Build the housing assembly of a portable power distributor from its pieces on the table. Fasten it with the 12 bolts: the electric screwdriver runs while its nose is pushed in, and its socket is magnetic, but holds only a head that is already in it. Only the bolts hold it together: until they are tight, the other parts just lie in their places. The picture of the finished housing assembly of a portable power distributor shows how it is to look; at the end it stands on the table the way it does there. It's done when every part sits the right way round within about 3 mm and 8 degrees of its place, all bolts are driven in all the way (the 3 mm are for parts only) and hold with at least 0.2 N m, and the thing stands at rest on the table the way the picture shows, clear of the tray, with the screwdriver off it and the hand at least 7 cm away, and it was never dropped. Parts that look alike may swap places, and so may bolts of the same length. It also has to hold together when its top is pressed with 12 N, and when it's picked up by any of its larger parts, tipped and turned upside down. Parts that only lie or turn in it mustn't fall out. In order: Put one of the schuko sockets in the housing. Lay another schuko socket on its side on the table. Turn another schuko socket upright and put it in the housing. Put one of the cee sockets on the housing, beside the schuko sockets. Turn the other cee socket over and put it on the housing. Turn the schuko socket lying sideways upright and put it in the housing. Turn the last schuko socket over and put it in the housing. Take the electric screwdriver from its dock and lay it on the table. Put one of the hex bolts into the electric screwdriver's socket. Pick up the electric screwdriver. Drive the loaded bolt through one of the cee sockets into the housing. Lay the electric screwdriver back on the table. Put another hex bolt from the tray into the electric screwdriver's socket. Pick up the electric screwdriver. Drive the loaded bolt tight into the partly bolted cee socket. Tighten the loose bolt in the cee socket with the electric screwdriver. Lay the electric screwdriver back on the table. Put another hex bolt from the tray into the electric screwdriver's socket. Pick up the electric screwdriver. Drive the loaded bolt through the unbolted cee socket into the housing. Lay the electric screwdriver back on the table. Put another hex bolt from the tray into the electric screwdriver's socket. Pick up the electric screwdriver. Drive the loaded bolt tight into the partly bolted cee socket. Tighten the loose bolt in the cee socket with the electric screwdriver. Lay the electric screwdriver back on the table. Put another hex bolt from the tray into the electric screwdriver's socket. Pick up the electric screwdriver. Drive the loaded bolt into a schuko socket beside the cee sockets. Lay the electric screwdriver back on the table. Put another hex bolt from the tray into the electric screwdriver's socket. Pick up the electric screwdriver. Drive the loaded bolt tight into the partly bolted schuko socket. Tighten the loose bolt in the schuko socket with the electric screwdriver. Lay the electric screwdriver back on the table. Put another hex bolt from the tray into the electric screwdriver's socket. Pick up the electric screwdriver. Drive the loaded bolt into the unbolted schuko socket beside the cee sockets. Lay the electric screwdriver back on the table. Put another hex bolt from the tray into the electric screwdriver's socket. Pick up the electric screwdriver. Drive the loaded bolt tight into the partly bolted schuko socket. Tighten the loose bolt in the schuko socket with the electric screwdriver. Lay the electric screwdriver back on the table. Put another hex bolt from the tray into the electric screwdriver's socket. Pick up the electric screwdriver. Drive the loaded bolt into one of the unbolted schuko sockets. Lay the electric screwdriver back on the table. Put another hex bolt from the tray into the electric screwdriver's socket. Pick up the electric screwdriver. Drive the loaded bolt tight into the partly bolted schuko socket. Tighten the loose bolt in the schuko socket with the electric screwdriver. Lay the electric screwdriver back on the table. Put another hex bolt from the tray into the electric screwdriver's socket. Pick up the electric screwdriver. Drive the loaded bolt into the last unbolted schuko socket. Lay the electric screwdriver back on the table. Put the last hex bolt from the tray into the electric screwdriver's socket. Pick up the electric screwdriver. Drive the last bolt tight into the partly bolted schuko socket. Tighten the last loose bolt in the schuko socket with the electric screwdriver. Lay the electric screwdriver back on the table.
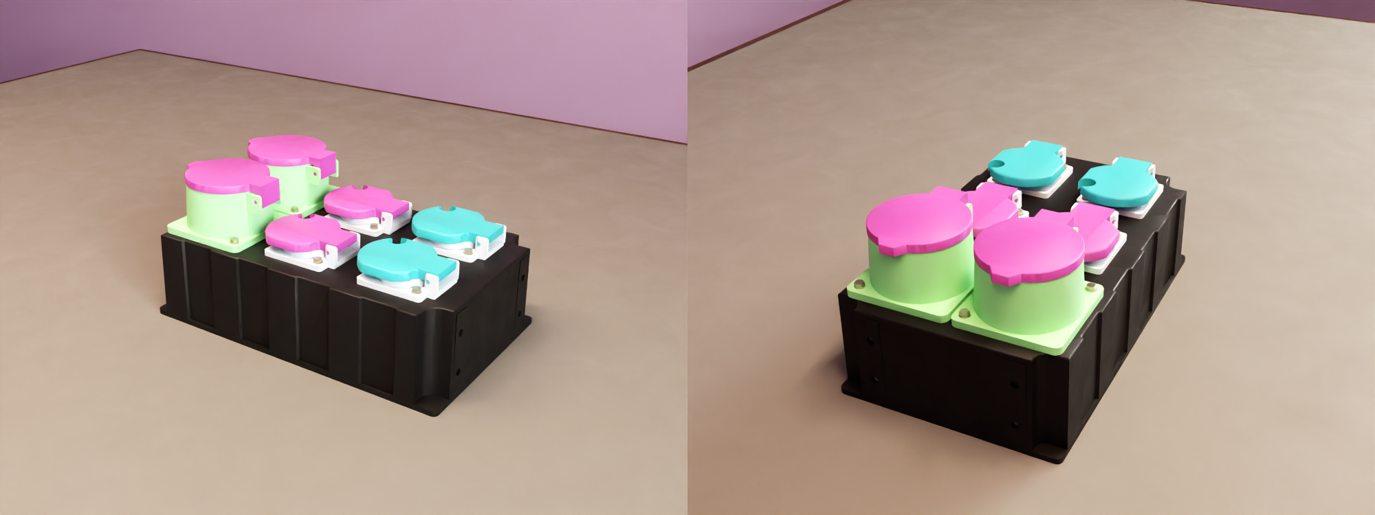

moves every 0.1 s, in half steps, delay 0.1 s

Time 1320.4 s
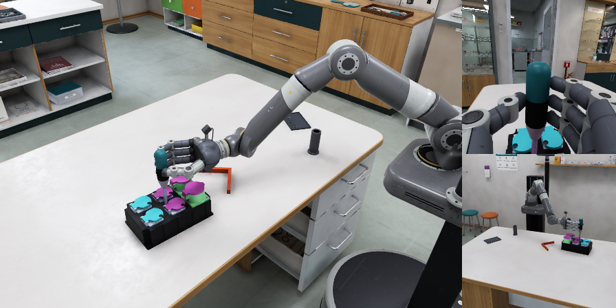C535 R451673481413498450450500587030t500470675i530523678m500523678r470522678e581605519

Ri500486495
hold
hold
R502526501
hold
Rt500526491i500487496r500487496
hold
hold
R500524500
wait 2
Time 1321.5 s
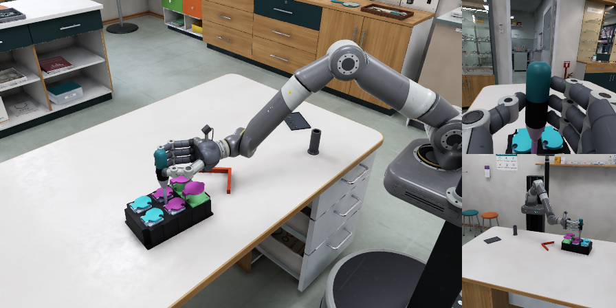C535 R451673481413498450450501587030t500470676i530523678m500523678r470523678e581605519

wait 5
R503526500
hold
hold
hold
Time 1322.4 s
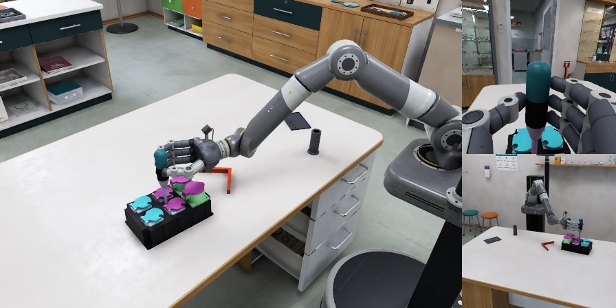C535 R451673481413498450450501587030t500470676i530523678m500523678r470523678e581605519

hold
R502520501
R503482503
R503442505
R503440503t500525490
hold
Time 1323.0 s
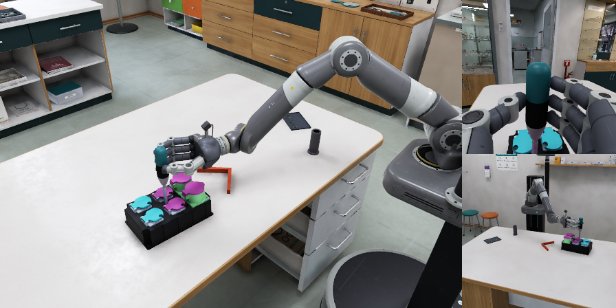C535 R452668481413500450450501587030t500470676i530523678m500523678r470523678e584601519

R500498500
hold
hold
hold
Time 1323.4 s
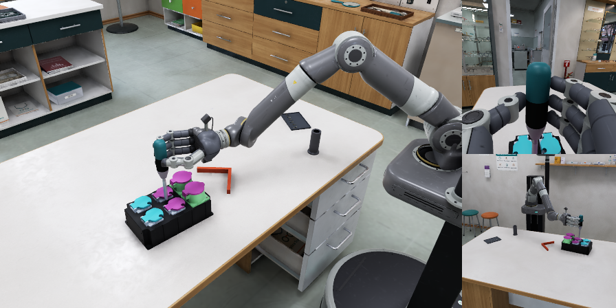C535 R452665481413500450450501587030t500470675i530523678m500523678r470523678e585599519

hold
hold
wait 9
R500496500
R503488500
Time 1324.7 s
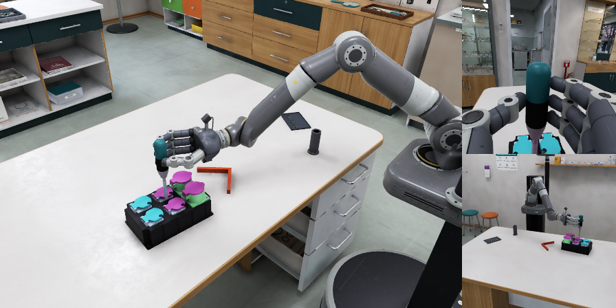C535 R452665481413500450450500587030t500470675i530523678m500523678r470523678e585599519

R504478498
R507466504501498498500
R512458510504494495500
R522454526509488489500
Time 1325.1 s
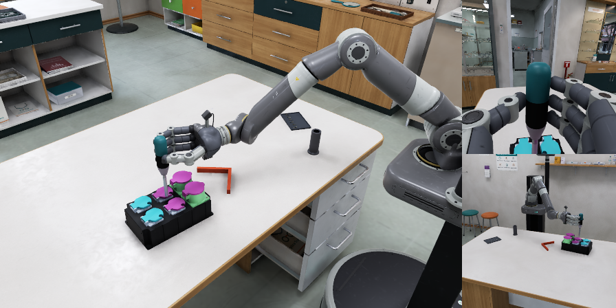C535 R453661481414501449449500586030t500470675i530523678m500523678r470523678e587596518

R535460540511482483500
R547476550515478479500r500486495
R556496555521474475500t500525491
R559504557523470475500e522482511
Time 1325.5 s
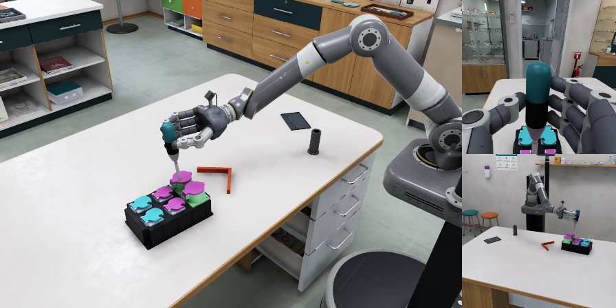C535 R460653489421515440440500580030t500470675i530523678m500523678r470523678e595587522

R559506560523470475500
R561516561526470475500
R565526565529468475500
R564540564529468478500
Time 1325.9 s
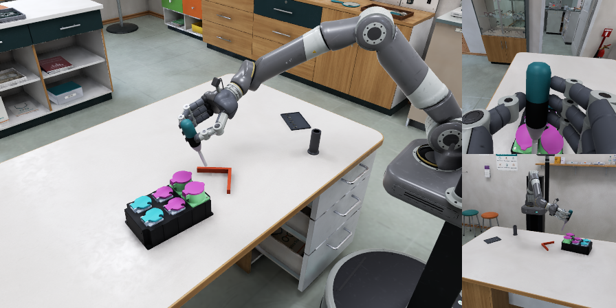C535 R473656501440540431424499565030t500470675i530523678m500523678r470523678e600584524

R558550562528470479500
R555558556528472482500
R554562553530472483500
R556562555530470486500
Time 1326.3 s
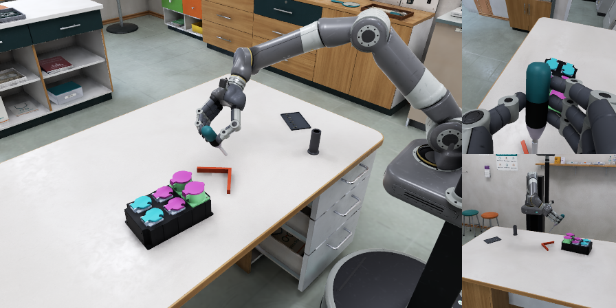C535 R487667515463562431412499547030t500470675i530523678m500523678r470523678e598587528

R556560557530470486500
R559560557530472489500e488510495
R561558551532472490500
R561556549533472491500
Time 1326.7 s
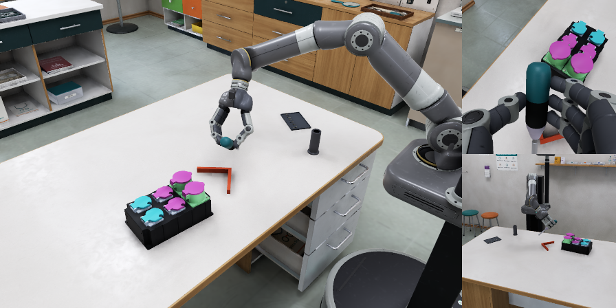C535 R501682529485581444403499525030t500470675i530523678m500523678r470523678e595590528

R557558550534472494500
R557560553534472497500
R559560554534472497500
R560560553534472497500
